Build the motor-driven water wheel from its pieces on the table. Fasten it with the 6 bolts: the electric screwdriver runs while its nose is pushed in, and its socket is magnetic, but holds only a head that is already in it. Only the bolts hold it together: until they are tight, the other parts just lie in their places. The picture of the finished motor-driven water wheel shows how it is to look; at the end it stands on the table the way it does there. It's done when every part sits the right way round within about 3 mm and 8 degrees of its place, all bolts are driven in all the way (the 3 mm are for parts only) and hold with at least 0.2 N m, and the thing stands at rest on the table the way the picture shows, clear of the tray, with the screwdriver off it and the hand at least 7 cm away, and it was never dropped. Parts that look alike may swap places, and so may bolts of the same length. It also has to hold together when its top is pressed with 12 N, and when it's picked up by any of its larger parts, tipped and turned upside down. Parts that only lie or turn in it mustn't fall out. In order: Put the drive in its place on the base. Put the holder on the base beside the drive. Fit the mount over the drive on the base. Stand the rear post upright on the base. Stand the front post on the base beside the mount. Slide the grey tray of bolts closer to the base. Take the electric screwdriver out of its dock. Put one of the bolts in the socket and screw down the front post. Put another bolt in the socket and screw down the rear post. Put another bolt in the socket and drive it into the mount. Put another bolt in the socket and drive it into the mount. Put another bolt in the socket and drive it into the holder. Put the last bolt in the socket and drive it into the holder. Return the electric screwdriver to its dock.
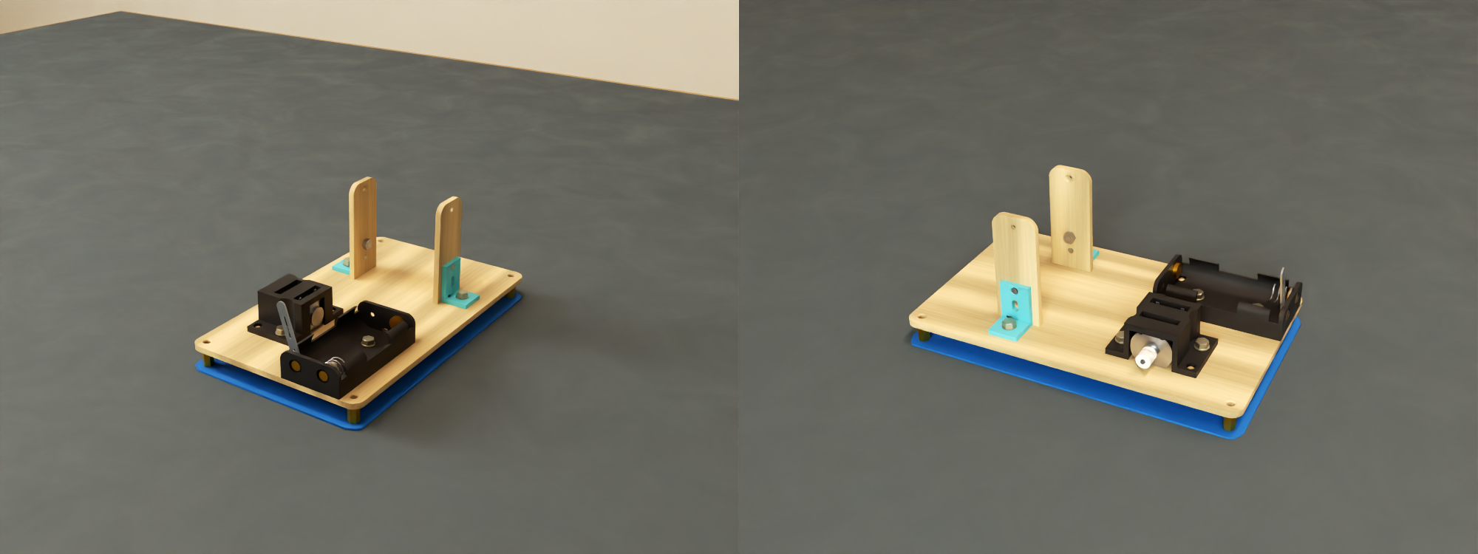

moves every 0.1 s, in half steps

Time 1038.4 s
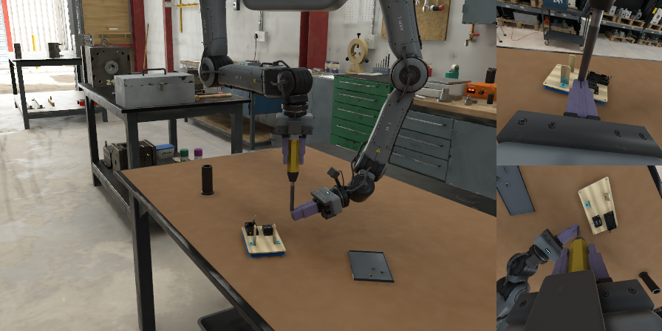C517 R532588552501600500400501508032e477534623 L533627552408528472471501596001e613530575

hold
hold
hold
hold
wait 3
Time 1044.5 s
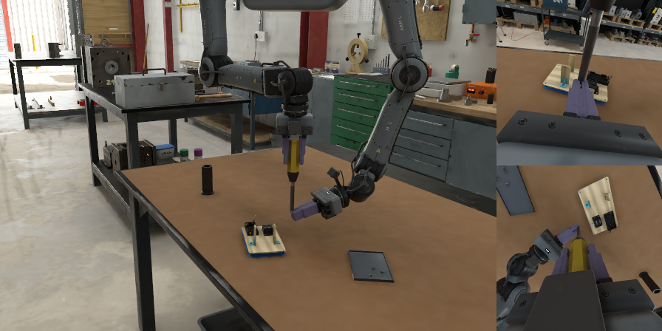C517 R532588552500600500400500508032e477534623 L533627552408528472471501596002e613530575

hold
L500500500501500502514
L499500498501500502509
hold
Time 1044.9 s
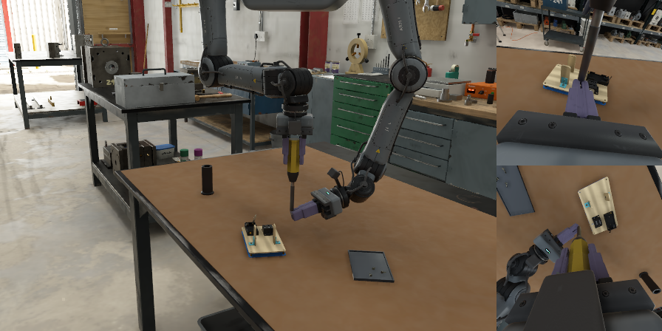C517 R532589552500600500400500508032e477534623 L533627552408527472471500596002e612530575

R500500500
hold
hold
L503500503
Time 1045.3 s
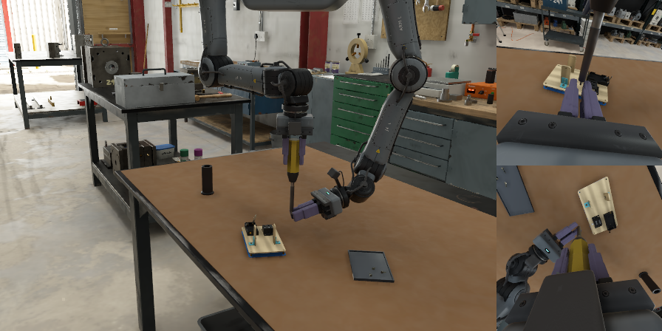C517 R532589552500600500400500508032e477534623 L533627552408527472471500596011e612530575

L510500505
R497500499500498500500 L518504502499498498500
R491500499500492500500 L522506496500496496500
R475506501500482500500 L511506485502494495500
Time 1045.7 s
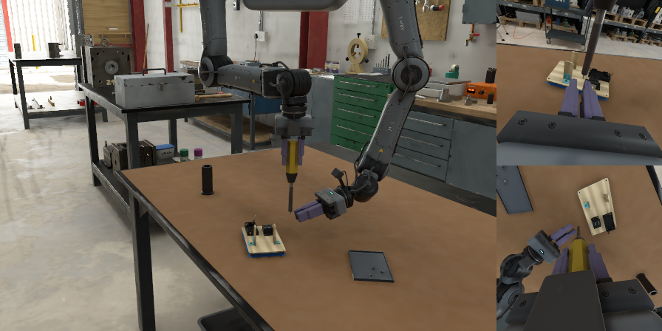C517 R531589552500600500400500503032e477534624 L537628552409529471469501595011e614530576

R455514500500470500500 L492506462505488490500
R444526500500462500500 L469506446507482485500
R446534499500464500500 L456508435507480485500
R460538502500474500500 L457516439505484485489
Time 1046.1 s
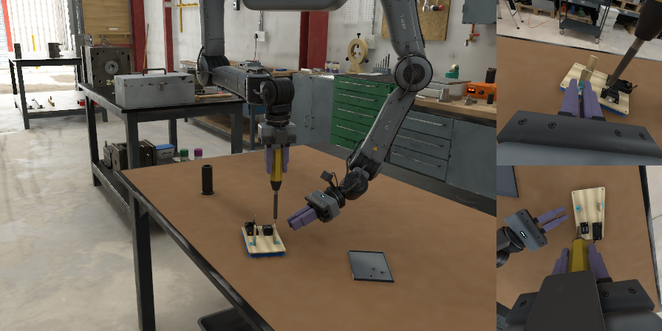C517 R520596552501600500403501477032e474534629 L529629539417540461457500590011e614529571

R477538502500486500500 L463524454505488490500
R493530503 L471528470502492493500
R499516503 L479528484
R500506500 L486524490
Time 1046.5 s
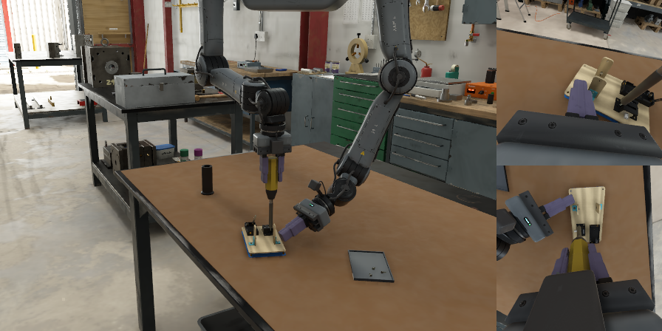C517 R518602552501600500404501473032e473534630 L524635534421544458453501588000e603532570

L491516493
L497510497
hold
hold
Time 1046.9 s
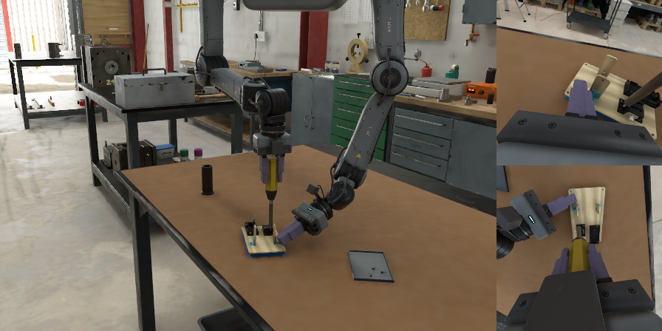C517 R518602552501600500404501474032e473534629 L523637533421544458453501588000e598533572

hold
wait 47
L500502500
R498500501 L500504500
R498502501 L499506498
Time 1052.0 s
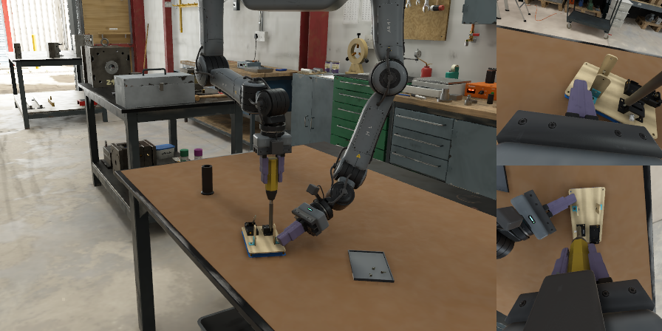C517 R518602552501600500404501474032e473534629 L523638533421544458453501588000e597533572

R498506501 L499508498
R500508500 L497510499
R500508500 L500510500
R500506500 L501510502502500499500
